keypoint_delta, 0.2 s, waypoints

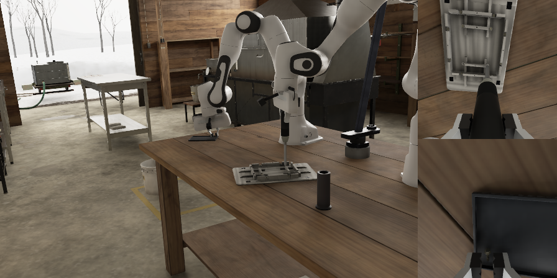R -2 501 2125, 14 99 -2, -98 14 17, 12. L 272 310 1509, -6 100 -1, -12 0 99, 31. Camera 523, -2 24 97, 100 6 0

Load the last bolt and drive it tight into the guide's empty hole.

R500502500500500500500500500 L500504499504500471496500533
